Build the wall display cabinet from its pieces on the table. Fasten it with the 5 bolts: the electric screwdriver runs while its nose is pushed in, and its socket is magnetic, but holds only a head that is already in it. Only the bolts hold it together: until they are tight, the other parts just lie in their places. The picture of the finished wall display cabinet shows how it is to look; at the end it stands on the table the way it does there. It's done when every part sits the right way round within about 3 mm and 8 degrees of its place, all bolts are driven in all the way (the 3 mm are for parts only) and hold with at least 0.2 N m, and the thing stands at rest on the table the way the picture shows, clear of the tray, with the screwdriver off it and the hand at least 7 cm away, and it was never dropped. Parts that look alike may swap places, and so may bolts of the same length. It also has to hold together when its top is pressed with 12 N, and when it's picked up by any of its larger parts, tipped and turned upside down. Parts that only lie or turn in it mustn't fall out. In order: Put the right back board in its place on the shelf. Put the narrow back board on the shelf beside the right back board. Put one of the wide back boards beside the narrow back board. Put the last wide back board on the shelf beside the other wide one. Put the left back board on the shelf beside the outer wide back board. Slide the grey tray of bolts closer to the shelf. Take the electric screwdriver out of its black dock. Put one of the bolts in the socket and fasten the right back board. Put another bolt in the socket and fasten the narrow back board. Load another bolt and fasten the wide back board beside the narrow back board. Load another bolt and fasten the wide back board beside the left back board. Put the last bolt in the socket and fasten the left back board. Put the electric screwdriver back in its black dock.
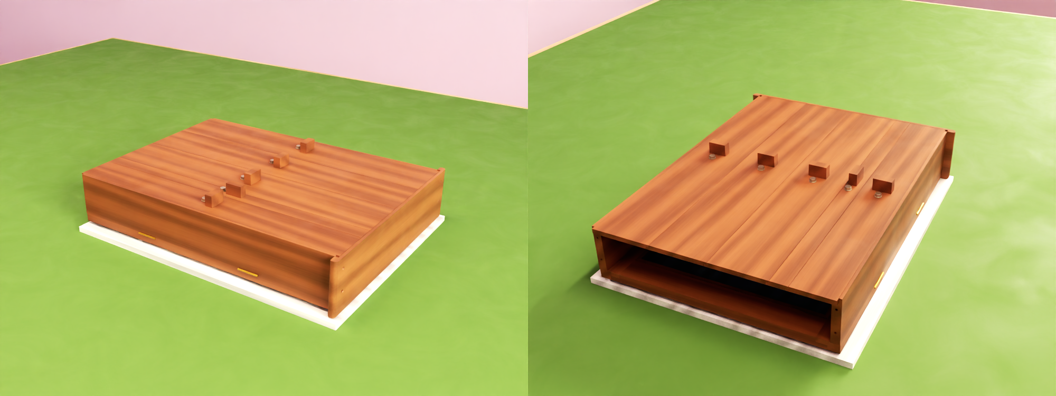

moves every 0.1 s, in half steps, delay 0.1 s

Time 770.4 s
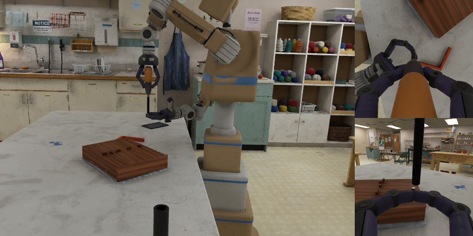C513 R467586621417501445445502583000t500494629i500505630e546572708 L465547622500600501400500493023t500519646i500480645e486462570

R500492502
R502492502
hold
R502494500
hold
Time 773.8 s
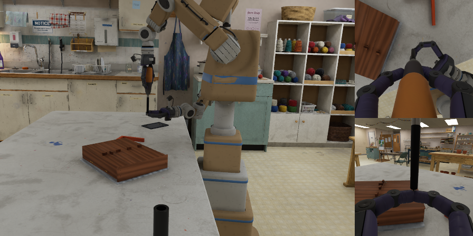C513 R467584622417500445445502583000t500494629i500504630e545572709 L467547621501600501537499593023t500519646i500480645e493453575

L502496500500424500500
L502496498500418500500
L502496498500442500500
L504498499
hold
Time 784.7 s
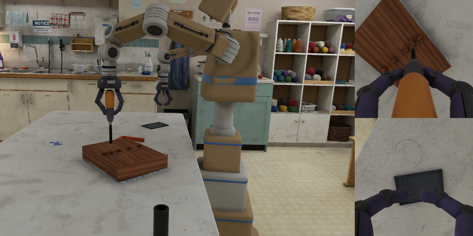C513 R477591736503599485417494444014t500484630i500515631e523504764 L432567561500600501400500495023t500519646i500480645e482479539

R500496516510494498500 L504500499
hold
hold
hold
hold
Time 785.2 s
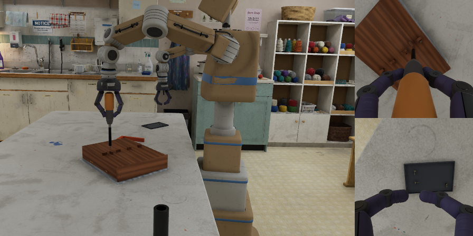C513 R477590741504600494421500439014t500484630i500515631e520501762 L432569560500600501400500494023t500519646i500480645e482480538

L504496499
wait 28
Li500540476
hold
hold
hold
hold
hold
hold
hold
hold
hold
hold
hold
hold
hold
hold
L502500500
L502508500
L500510500
L500508498
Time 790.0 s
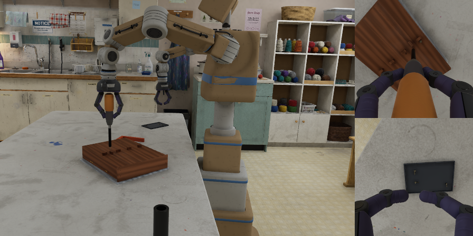C513 R476590741504600494421500439014t500484630i500515631e520501762 L432570561500600501400500494023t500519646i500480645e481481538

L502504498
Le494514503
L504500499
L504502499
hold
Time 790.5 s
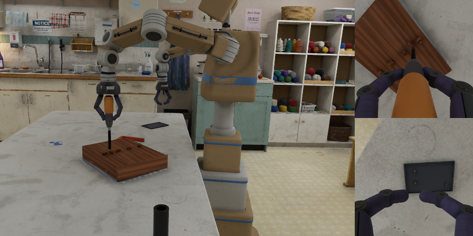C513 R476590741504600494421500439014t500484630i500515631e520501762 L431572561500600501400500494023t500519646i500480645e481483538

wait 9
L502498500
hold
L504500497
L503502495
L503502495
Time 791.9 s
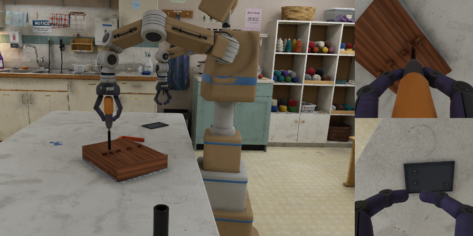C513 R476590741504600494421500439014t500484630i500515631e520501762 L431573560500600501400500494023t500519646i500480645e480484538

L504502497
L504504499
L502496500
L502494500
hold
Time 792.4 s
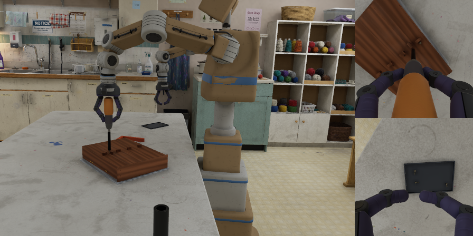C513 R477590741504600494421500439014t500484630i500515631e520501762 L431574560500600501400500494023t500519646i500480645e480484538

hold
hold
hold
L504496499
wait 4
L504496499
hold
hold
L504494499
hold
L504496499
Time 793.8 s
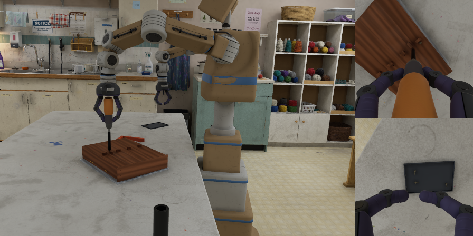C513 R476590741504600494421500439014t500484630i500515631e520501762 L431574560500600501400500494023t500519646i500480645e480484538

L504498499
L504500499
L502502500
L502504500i500540477
L502496500
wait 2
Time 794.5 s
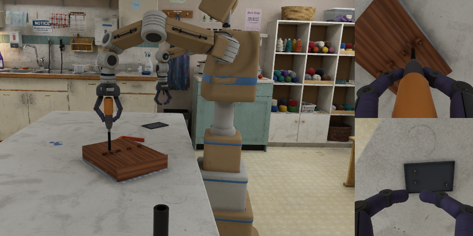C513 R476590741504600494421500439014t500484630i500515631e520501762 L431574560500600501400500494023t500519646i500480645e480484538

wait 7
L504496497
L504494497
L506494497
L506492497
hold
